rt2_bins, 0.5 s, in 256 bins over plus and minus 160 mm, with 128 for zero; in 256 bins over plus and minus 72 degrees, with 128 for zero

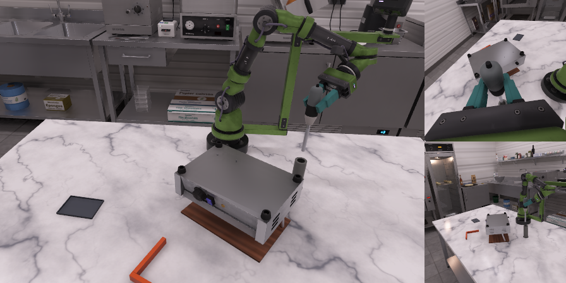R 223 240 311, 49 -70 -52, -82 -58 0, 36. Camera 1017 -8 666, -85 -4 -53, -6 100 2

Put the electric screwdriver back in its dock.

0 126 129 117 128 128 128 255
